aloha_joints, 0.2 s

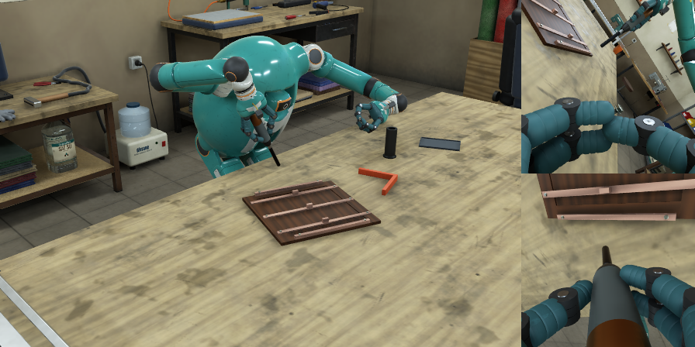R joints 88 104 -44 90 -52 94 -51, 476 -398 206, 2 42 -91, -37 -84 -40, 20, tips 0 -19 145, 12 17 146, -12 20 147. L joints 52 63 -23 107 -37 54 -117, 467 86 123, -4 -100 -8, -63 -4 78, 0, tips 0 5 129, 12 -4 130, -12 -4 131. Torso joints 341. Base. Camera 1660 -1545 813, -66 63 -41, 69 72 -1
[0.904, 1.092, -0.396, 1.859, -0.650, 0.934, -2.034, 0.00, 0.000, 0.005, 0.129, 0.012, -0.004, 0.130, -0.012, -0.004, 0.131, 1.529, 1.820, -0.765, 1.565, -0.914, 1.636, -0.888, 0.16, 0.000, -0.019, 0.145, 0.012, 0.017, 0.146, -0.012, 0.020, 0.147, 0.341, 0.000, 0.000, 0.000]

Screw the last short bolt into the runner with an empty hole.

[0.903, 1.093, -0.396, 1.860, -0.650, 0.934, -2.034, 0.00, 0.000, 0.004, 0.128, 0.012, -0.003, 0.130, -0.012, -0.003, 0.130, 1.594, 1.780, -0.710, 1.679, -0.943, 1.645, -0.739, 0.04, 0.000, -0.002, 0.137, 0.012, 0.005, 0.142, -0.012, 0.002, 0.140, 0.341, 0.000, 0.000, 0.000]
